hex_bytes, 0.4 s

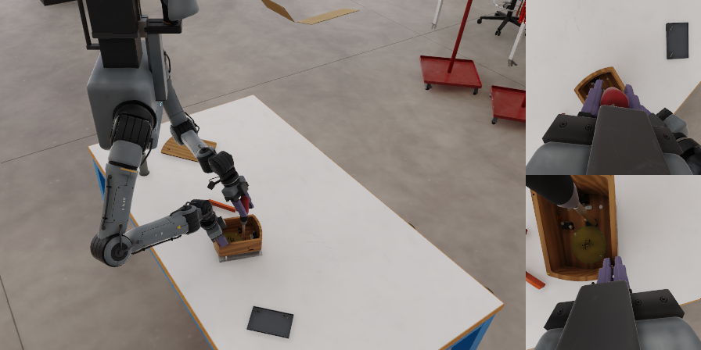R -113 1409 1289, 35 93 14, 35 0 -93, 8. L -27 1294 1346, 43 88 -21, -45 1 -89, 39. Base. Camera 2277, 2 64 77, 100 -3 0

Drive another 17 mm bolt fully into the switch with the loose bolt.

800800800800800800E7E800800800800800800FF1800800800
